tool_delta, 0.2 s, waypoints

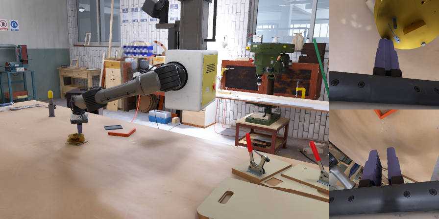R -178 292 1918, -17 80 -57, 62 54 57, 14. L -491 497 1617, 0 100 1, -92 0 -39, 0. Base. Camera 557, 0 22 98, 100 -1 0

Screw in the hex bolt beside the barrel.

R500500500 L502493502500500554500 B500500500
